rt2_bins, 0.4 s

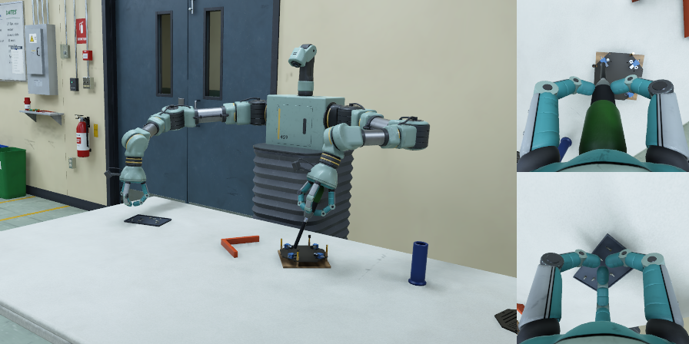R 614 -378 62, 13 4 -99, -91 -40 -13, 10, tips 0 -13 132, 11 7 133, -11 6 133. L 562 343 156, 33 -19 -92, -30 -95 9, 23, tips 0 20 132, 15 -12 132, -18 -7 132. Base. Camera 1810 1041 538, -80 -57 -18, -58 81 3

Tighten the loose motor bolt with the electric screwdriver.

0 128 127 128 128 128 128 237 128 128 128 128 128 128 128 128 128 148 101 134 168 175 73 239 128 128 128 128 128 128 128 128 128 128 128 128
